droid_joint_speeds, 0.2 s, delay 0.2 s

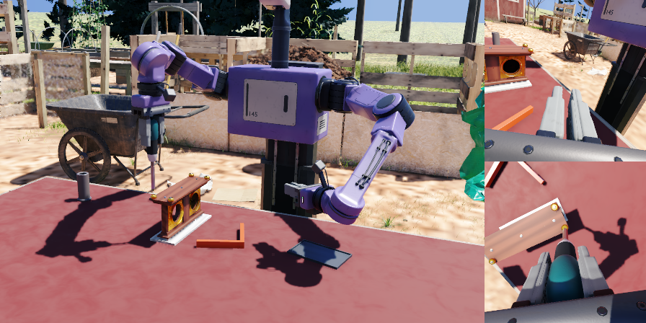R joints 115 10 60 48 90 109 -84, 637 -118 294, 0 0 -100, 98 -18 0, 35. L joints 94 46 47 69 48 -123 95, 456 217 161, -51 -85 -10, -86 51 0, 11. Torso joints 720. Base. Camera 1642 650 593, -86 -43 -27, -45 89 2

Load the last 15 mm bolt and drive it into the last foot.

[-0.02, 0.01, 0.01, 0.02, 0.00, -0.03, 0.03, 0.74, 0.00, 0.00, 0.00, -0.01, 0.00, -0.01, 0.00, 0.89, 0.000, 0.000, 0.000, 0.00]
